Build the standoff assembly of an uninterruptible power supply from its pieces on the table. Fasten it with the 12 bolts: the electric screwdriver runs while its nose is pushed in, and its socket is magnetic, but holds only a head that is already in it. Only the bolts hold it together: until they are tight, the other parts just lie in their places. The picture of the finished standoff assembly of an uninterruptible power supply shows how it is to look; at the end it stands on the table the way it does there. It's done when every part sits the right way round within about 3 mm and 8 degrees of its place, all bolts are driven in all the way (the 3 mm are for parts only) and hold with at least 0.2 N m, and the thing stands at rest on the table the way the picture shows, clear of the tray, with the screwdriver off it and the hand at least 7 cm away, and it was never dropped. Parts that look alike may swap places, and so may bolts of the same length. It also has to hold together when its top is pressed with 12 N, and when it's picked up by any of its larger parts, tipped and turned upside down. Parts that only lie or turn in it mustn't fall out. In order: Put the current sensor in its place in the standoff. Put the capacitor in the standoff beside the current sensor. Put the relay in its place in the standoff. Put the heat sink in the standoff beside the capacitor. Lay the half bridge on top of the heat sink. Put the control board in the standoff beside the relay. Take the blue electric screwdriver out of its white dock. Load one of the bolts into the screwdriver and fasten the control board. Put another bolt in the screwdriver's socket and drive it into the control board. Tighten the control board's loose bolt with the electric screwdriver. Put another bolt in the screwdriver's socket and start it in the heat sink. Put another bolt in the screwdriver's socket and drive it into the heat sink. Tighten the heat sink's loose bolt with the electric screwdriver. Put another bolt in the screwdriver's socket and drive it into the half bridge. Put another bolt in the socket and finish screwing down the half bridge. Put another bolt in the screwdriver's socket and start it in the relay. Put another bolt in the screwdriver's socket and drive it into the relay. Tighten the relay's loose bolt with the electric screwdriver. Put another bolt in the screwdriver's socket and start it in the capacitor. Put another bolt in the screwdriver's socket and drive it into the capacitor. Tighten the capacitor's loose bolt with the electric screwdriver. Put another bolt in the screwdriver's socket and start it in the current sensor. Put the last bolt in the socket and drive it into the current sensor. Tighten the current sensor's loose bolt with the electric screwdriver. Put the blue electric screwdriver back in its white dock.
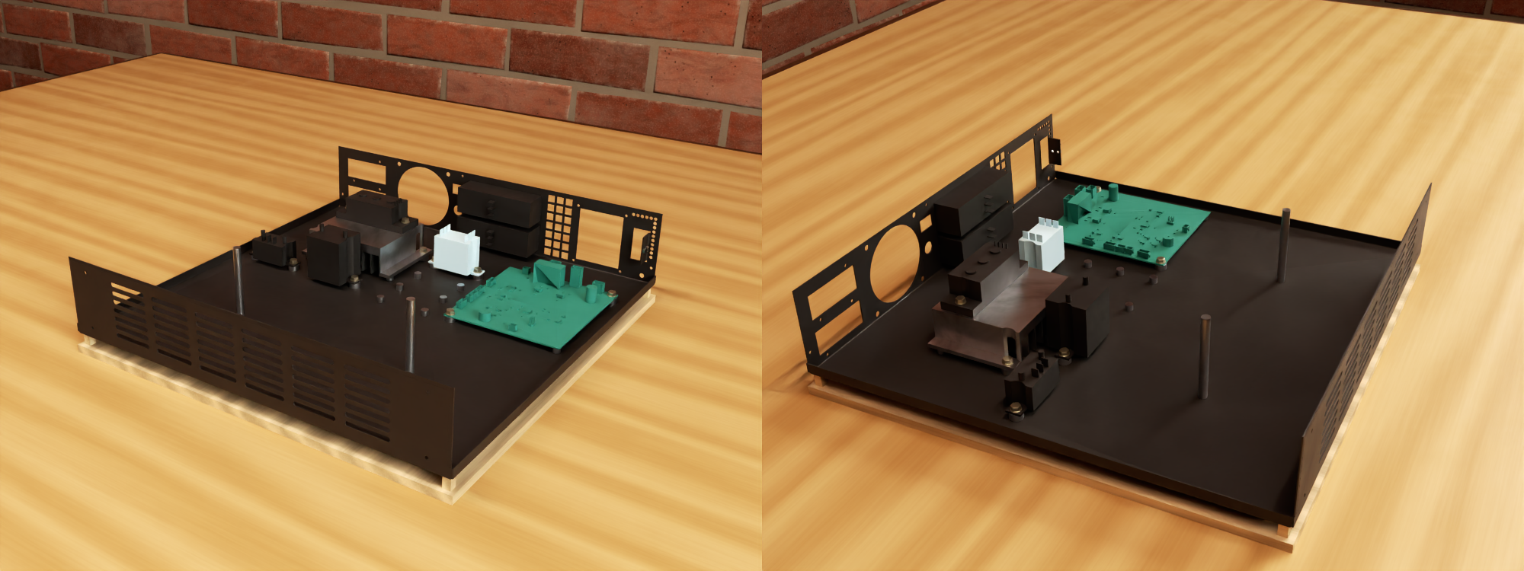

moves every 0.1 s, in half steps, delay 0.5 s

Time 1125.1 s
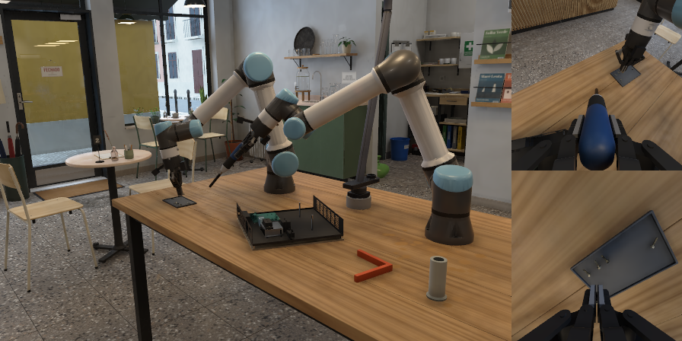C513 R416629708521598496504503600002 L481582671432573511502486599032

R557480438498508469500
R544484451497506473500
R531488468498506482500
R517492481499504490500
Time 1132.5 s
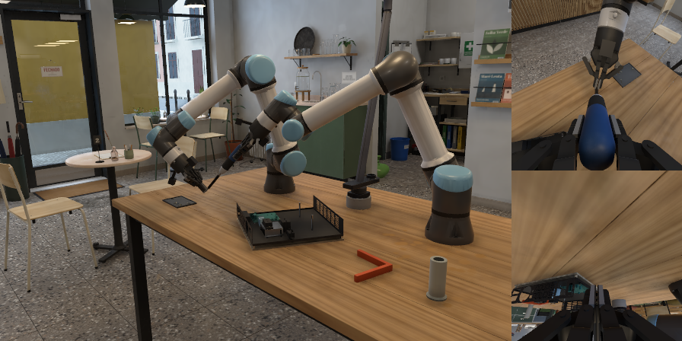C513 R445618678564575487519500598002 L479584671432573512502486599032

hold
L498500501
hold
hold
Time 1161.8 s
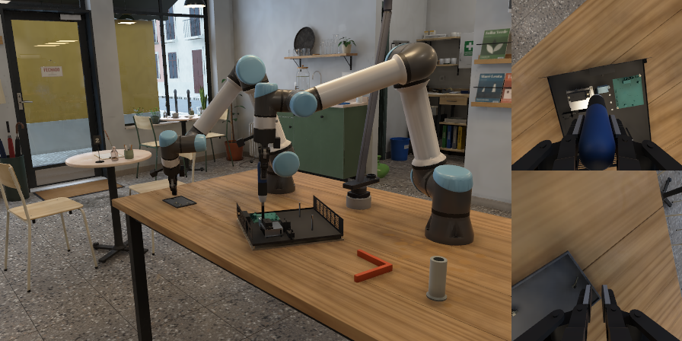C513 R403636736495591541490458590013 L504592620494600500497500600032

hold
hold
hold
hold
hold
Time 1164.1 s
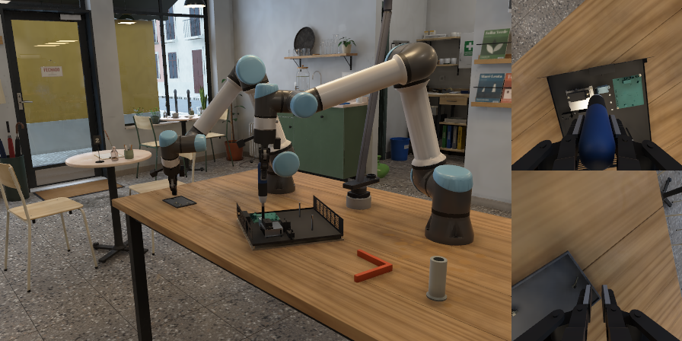C513 R403636736495591541490458590013 L504592619494600500497500600032

L500500500
hold
hold
hold
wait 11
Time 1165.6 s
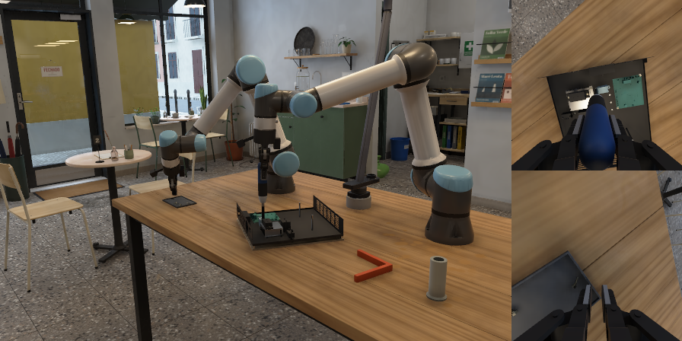C513 R403636736495591541490458590013 L504592620494600500497500600032

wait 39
L500504500
L500506500
L500508500
L500510500
hold
hold
hold
hold
L500508500
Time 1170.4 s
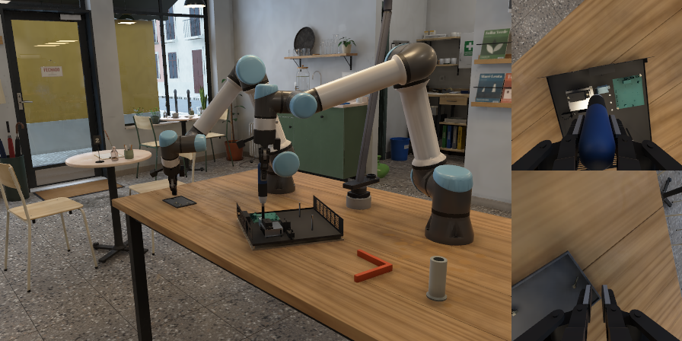C513 R403636736495591541490458590013 L504593620494600500497500600032

hold
hold
hold
hold
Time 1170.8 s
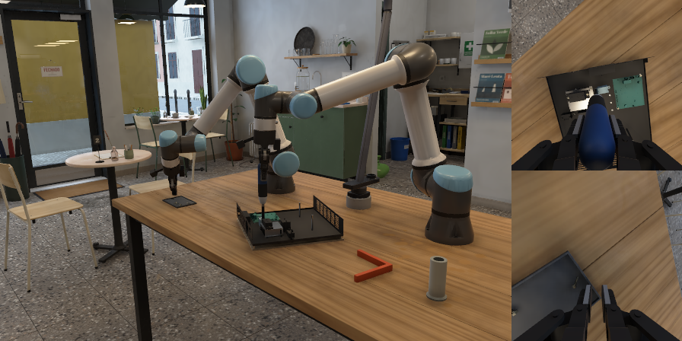C513 R403636736495591541490458590013 L504593620494600500497500600032

hold
hold
L500508500
hold
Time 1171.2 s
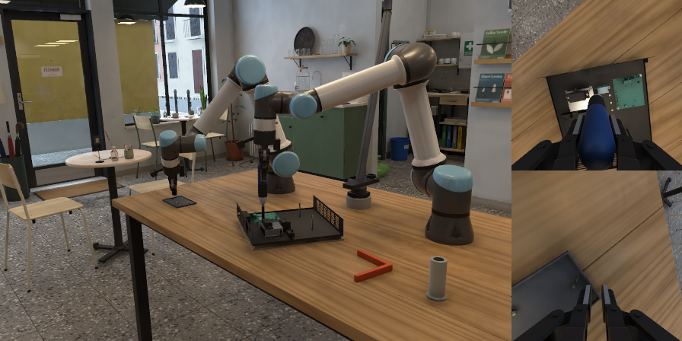C513 R403636736495591541490458590013 L504593620494600500497500600032

L500506500
L502500499
L502498499
L500500500
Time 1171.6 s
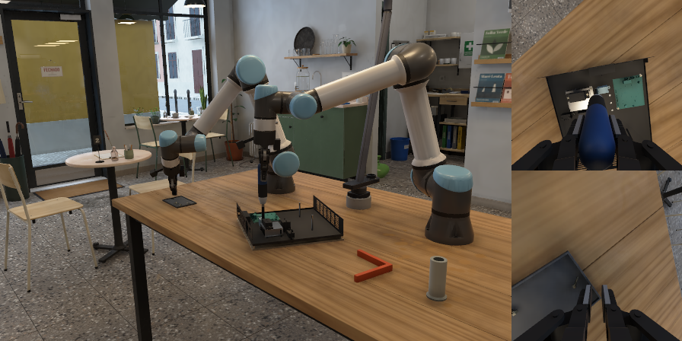C513 R403636736495591541490458590013 L504593620494600500497500600032

hold
hold
hold
hold
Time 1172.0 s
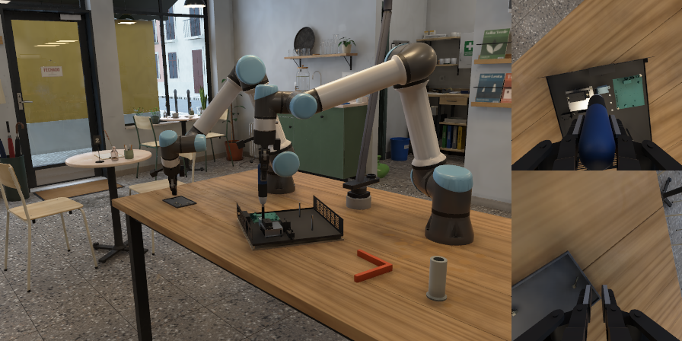C513 R403636736495591541490458590013 L504593620494600500497500600032

hold
hold
hold
hold
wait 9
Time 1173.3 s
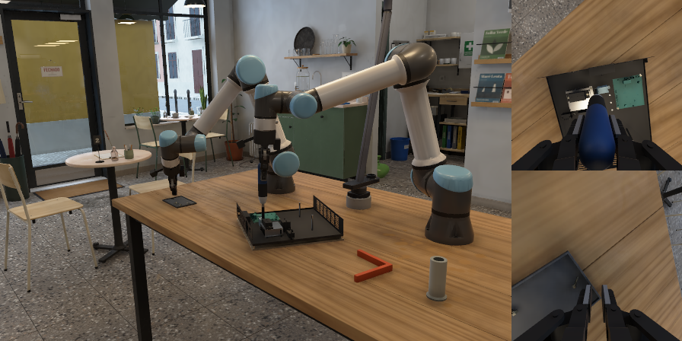C513 R403636736495591541490458590013 L504593620494600500497500600032

hold
hold
hold
hold
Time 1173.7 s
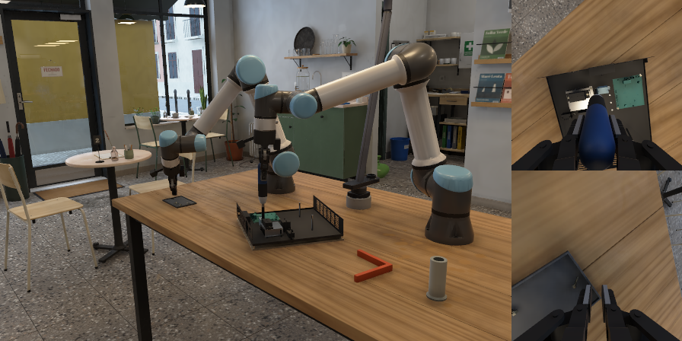C513 R403636736495591541490458590013 L504593620494600500497500600032

hold
hold
hold
hold
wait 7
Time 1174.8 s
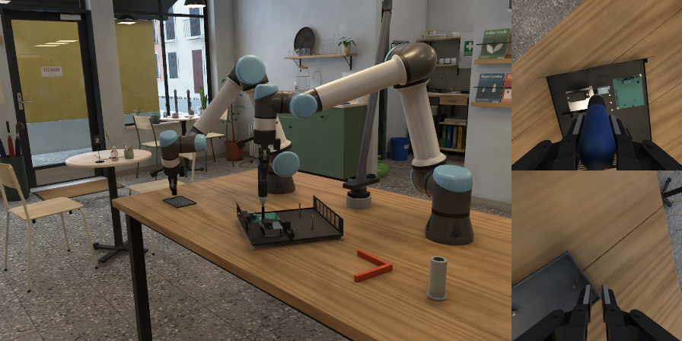C513 R403636736495591541490458590013 L504593620494600500497500600032

hold
hold
hold
hold
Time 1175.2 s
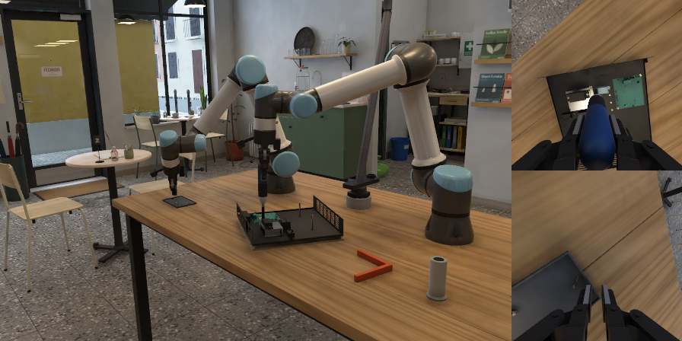C513 R403636736495591541490458590013 L504593620494600500497500600032

hold
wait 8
L499498498
L499494498
L501486497
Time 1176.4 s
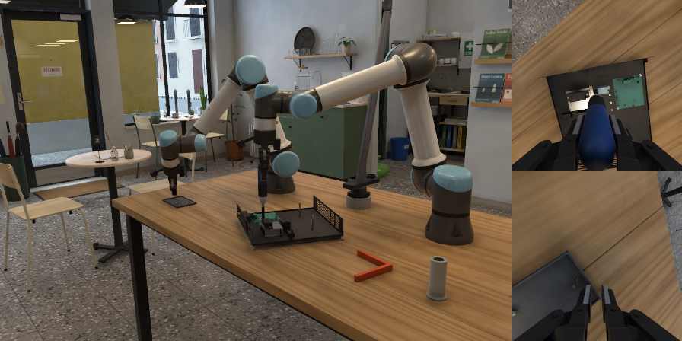C513 R403636736495591541490458590013 L504593620494600500497500600032

L501474496
L500464494
L500458494
L499458498501500502500
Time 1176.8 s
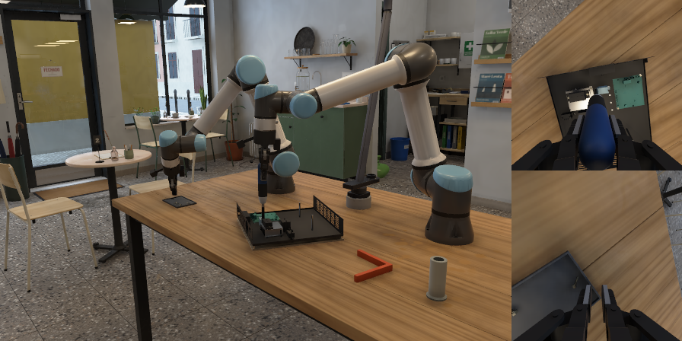C513 R403636736495591541490458590013 L504593620494600500497500600032

L497458503502500506500
L490466520501500510500
L484474539503500516500
L477482561504500524500
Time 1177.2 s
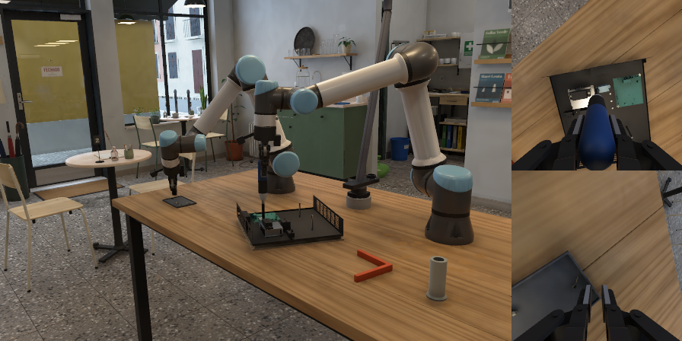C513 R403636736495591541490458590013 L505588619494600500497500600032

L471490576506500530500
L468496585507500533500
L466498590508500535500
L465498595506500536500
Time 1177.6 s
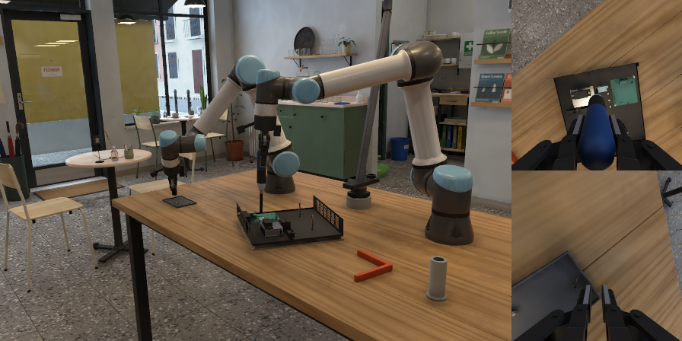C513 R403636736495591541490458590013 L504580620490599501497499600032

L465498595506500536500
L468498590508500535500
L467502586507500533500
L468506573506500528500
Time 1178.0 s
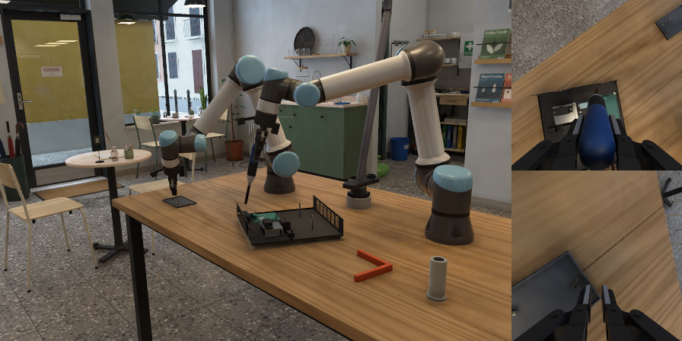C513 R403636736495591541490458590013 L498578636470595505498495600032

L470512559505500521500
L473512539503500516500
L479514524503502509500
L485510512502502506500
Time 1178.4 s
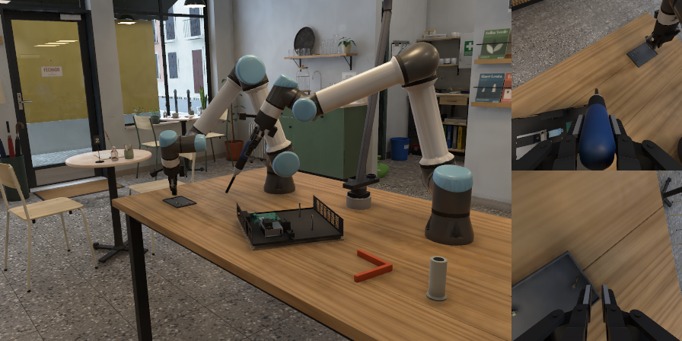C513 R403636736495591541490458590013 L490578656446584509500489599032

L491506503
L496504501
hold
hold
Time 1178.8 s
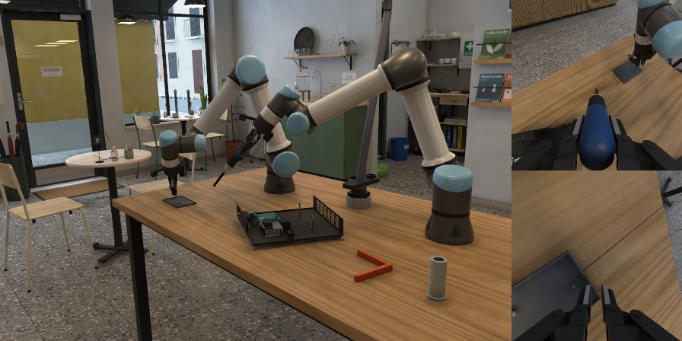C513 R403636736495591541490458590013 L483580669434574511501487599032

L500498500
hold
hold
hold
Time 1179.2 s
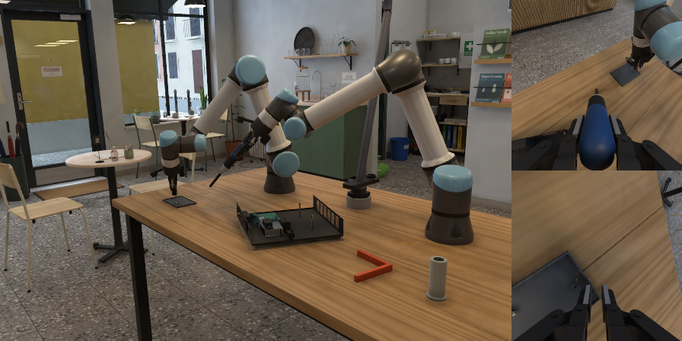C513 R403636736495591541490458590013 L481582671432573512502486599032

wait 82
R500502500500498500500
R500506500500496500500
R498510501500494500500
R498510501
R500508500
R500506500
R499504498
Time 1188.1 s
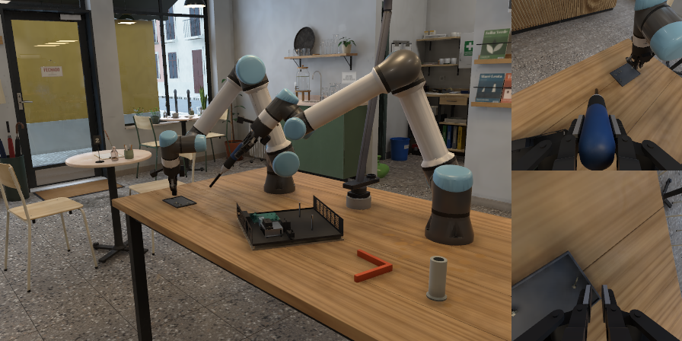C513 R403636736495591541489458590013 L481582671432573512502486599032

R501504491
R502502487
R502502487
R502500487
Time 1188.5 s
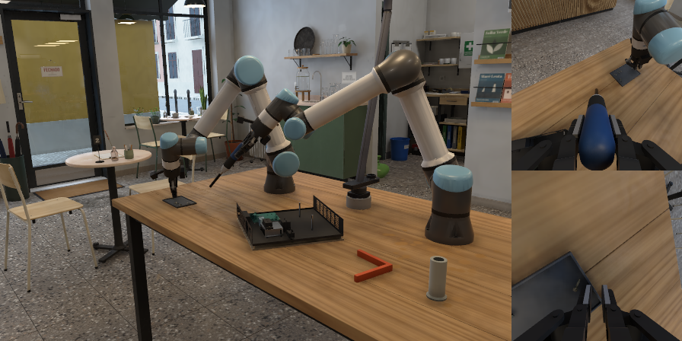C513 R403638736494591541487458590013 L481582671432573512502486599032

R502500487
R502500487
R502500487
R503500490 L500498500501500502500
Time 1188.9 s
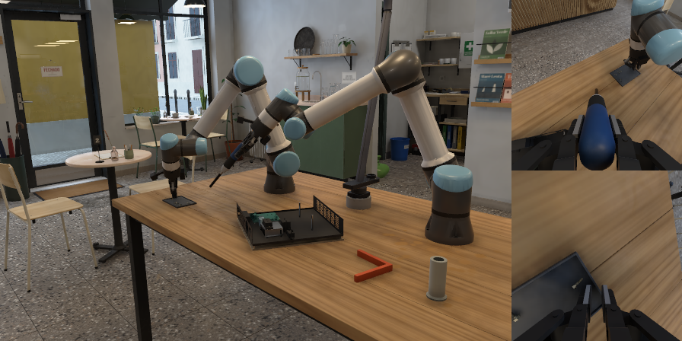C513 R403639734494591541487458590013 L481582671432573512502486599032

R502500495
R500498500
R499494503
R499490503498502501500
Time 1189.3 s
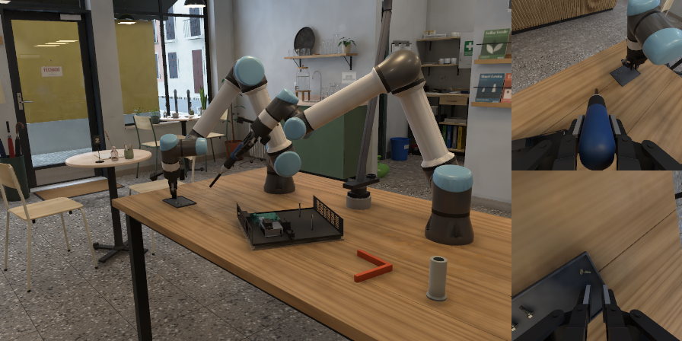C513 R404639731494591541487458590013 L481582671432573512502486599032

R497486499492506503500
R494490496482516504500
R491498493470528504500
R488504491463536504500
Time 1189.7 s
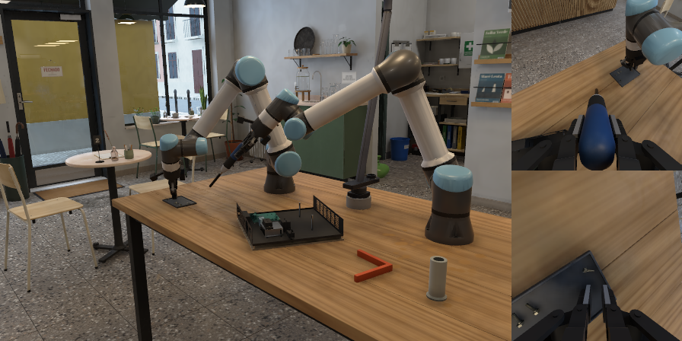C513 R404638730494591541487458590013 L481582671432572512502486599032

R485506488459542504500
R488504489460540501500
R491502493468530501500
R492502494478520499500
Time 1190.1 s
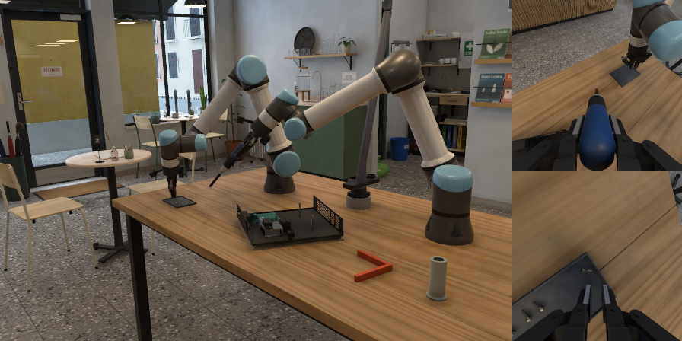C513 R403636730495594533496467594013 L481582671432572512502486599032

hold
hold
hold
hold
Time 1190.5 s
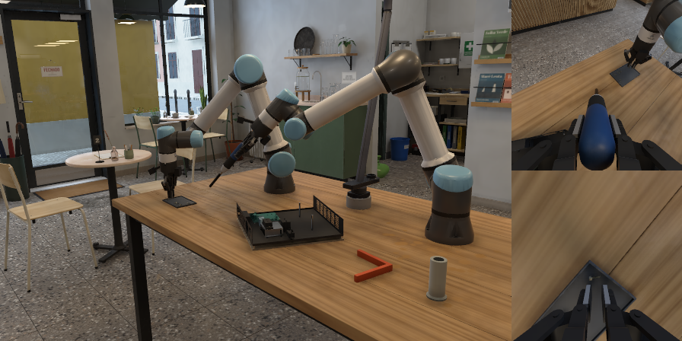C513 R401637728499600506525494597013 L481582671432572512502486599032

hold
hold
hold
hold
hold
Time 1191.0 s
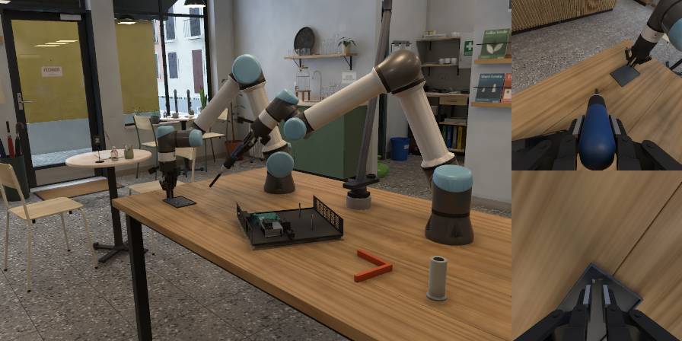C513 R400638727500600500531500595013 L481582671432572512502486599032

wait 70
R500498500
R500494500
R502488499500498500506
R508480497500496500500
R514470493500490500519
R521460488500484500500
R528458484500478500523
R538456480500470500500
R540460480499470498519
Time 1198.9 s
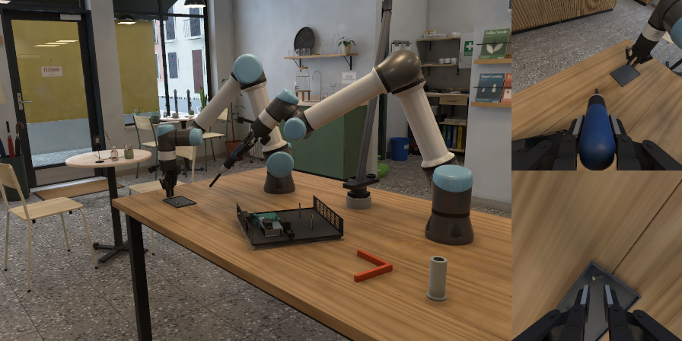C513 R400636727500600500530500595019 L481582671432572512502486599032

R534466482499474498500
R525476487500480500503
R516484492500488500500
R509492497501494497500
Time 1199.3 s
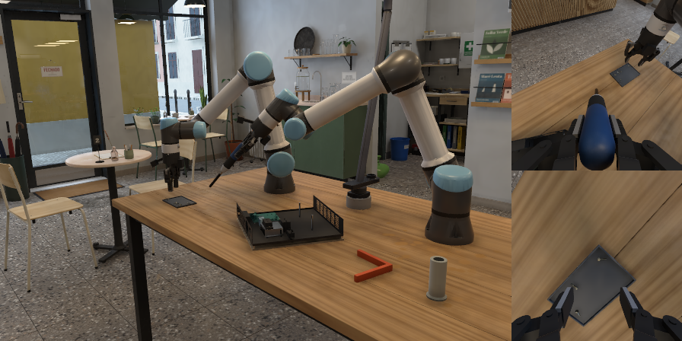C513 R406627724499600500516501599063 L481582671432572512502486599032

hold
hold
hold
hold
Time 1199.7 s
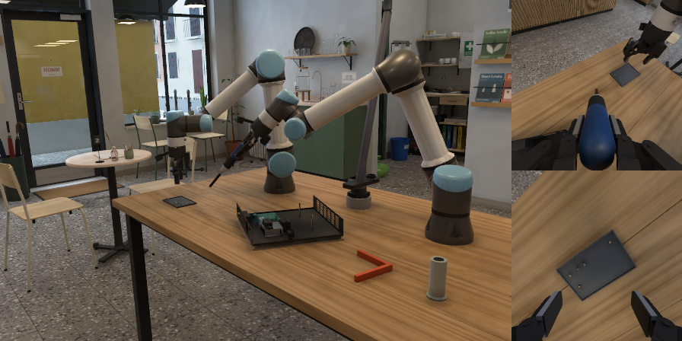C513 R413620720499600499497501600085 L481582671432572512502486599032

hold
hold
hold
hold
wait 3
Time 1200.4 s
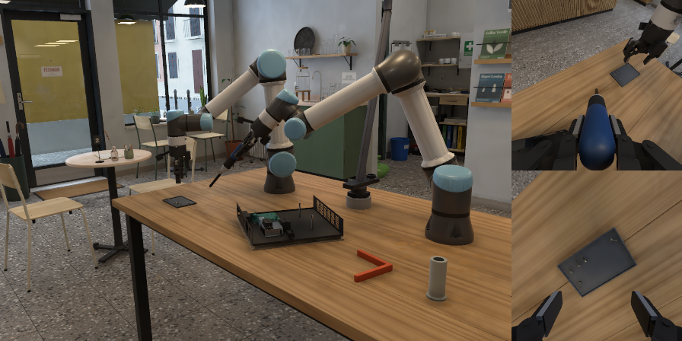C513 R413620720500600500496500600085 L481582671432572512502486599032

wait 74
R496500501499506503500
R492502503499514504491
R489506504500526506500
R484508508500540511487
R478510510498552513500
R476512510497560516490
R474514511494564519500
R473514514492568520490
R473514514490566519500
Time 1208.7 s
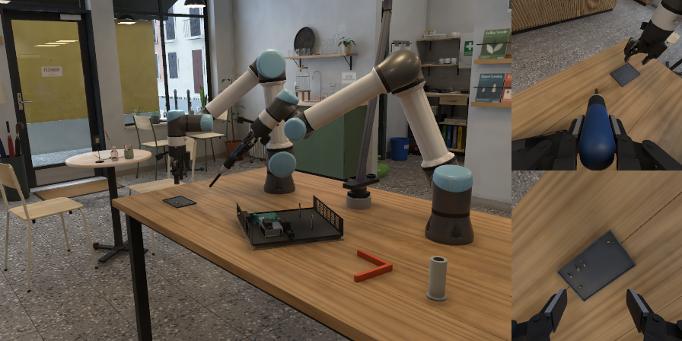C513 R412620721497600500507501600076 L481582671432572512502486599032

R473514514488564519489
R472512512486564520500
R472514512483564519491
R472514512481564519500
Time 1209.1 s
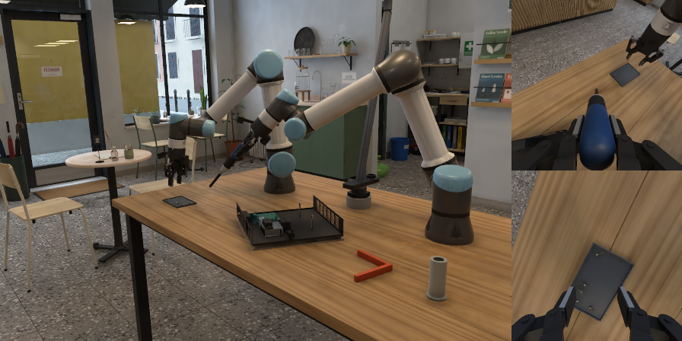C513 R406623723486599501549506587055 L481582671432572512502486599032

R475516513481560519493
R479518512483550517500
R482524509486540514500
R489524504489526510500
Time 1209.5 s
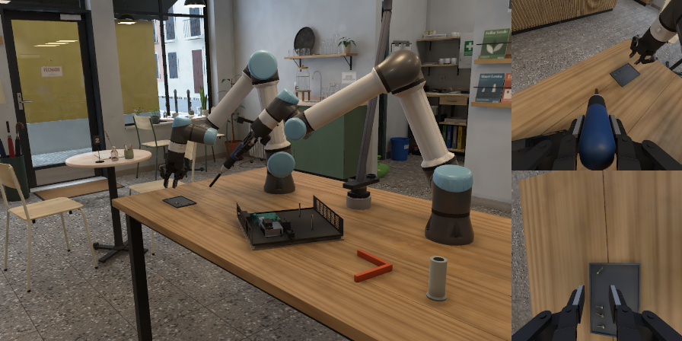C513 R400626726473596502583522551033 L481582671432572512502486599032

R494522502494514506500
R496518501497506503500
R497512499501502502503
R499506498
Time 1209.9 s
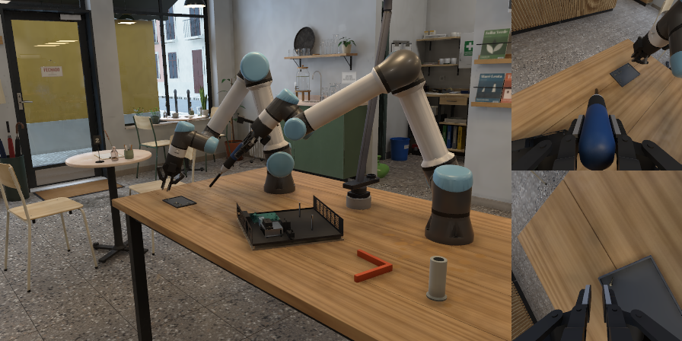C513 R395629729462592504592538506015 L481582671432572512502486599032

R500502500500500500494
hold
hold
hold
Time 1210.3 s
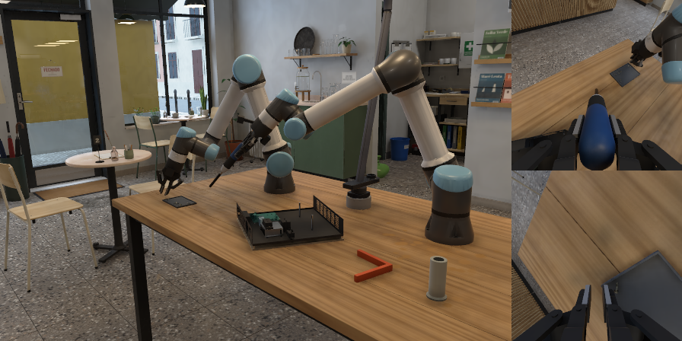C513 R393634729458591504590542491015 L481582671432572512502486599032

hold
hold
hold
hold
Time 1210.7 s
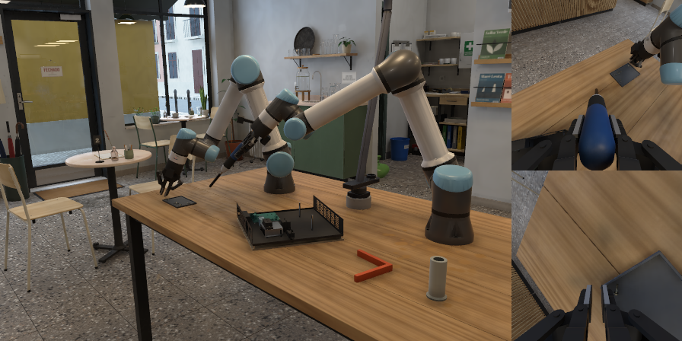C513 R393635729458590504590543491013 L481582671432572512502486599032

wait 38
R500502500500504500500
R501508502500510500500
R501510502500510500500
R501510502
R500508500
R500506500
R504502499
R508500499
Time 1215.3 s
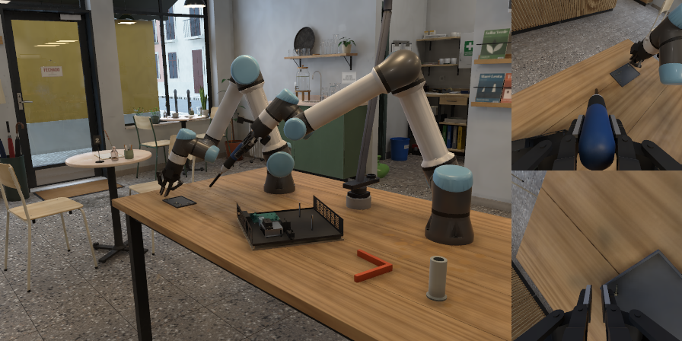C513 R393636730458590506590543488013 L481582671432572512502486599032

R510500499
R512502498
R514504497
R514504497
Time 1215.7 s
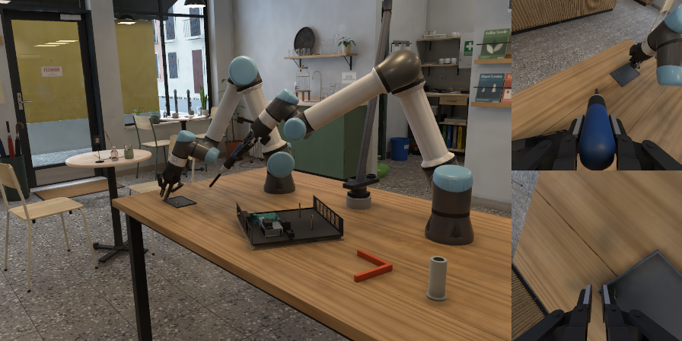C513 R393638730458590507589543486013 L481582671432572512502486599032

R512502498
R512502498
R512502498
R512502498
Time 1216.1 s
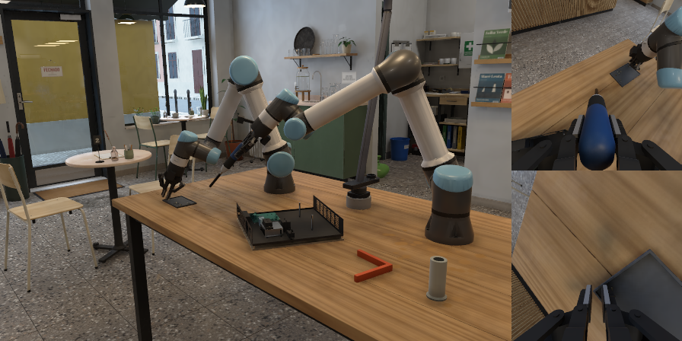C513 R395638729458590507589543486013 L481582671432572512502486599032

R509502497
R504502499
R500500500
R498494501
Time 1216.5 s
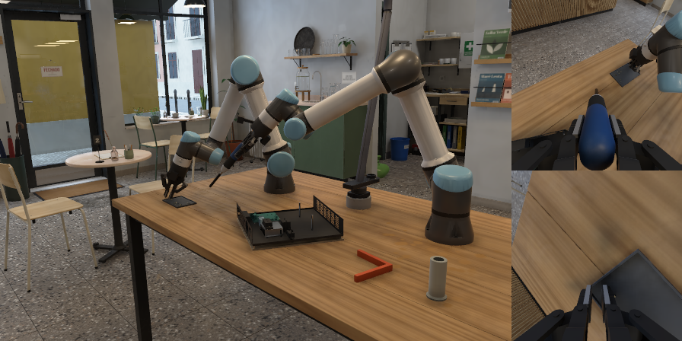C513 R398638729458590507589543486012 L481582671432572512502486599032

R498490501501496496500
R500488500501492491500
R503492501503480480500
R508500504505468466500
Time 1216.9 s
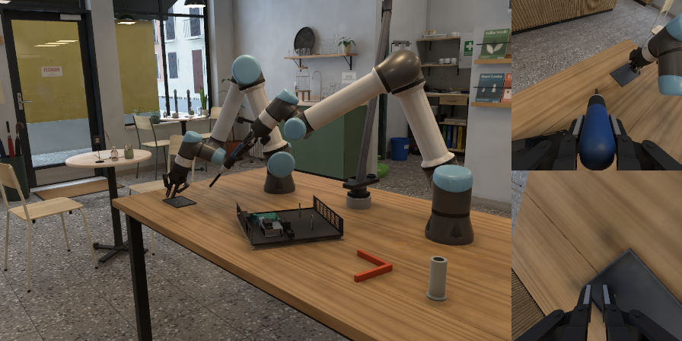C513 R400638728458590507589543486013 L481582671432572512502486599032

R510502503505462460500
R511504502503460459500
R510502503500464464500
R508502504496472472500
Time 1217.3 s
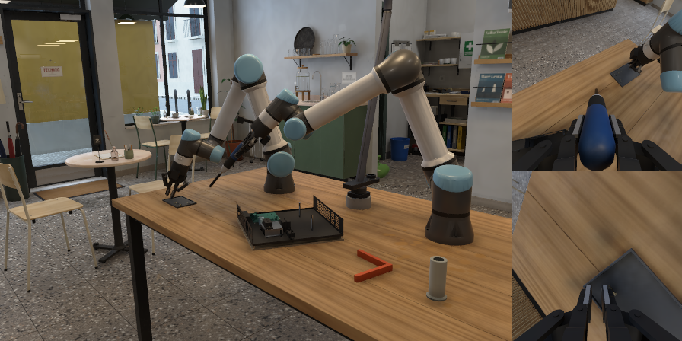C513 R399636729460592506591540489013 L481582671432572512502486599032

R504502501498484482500
R503500501500494494500
hold
R498500501
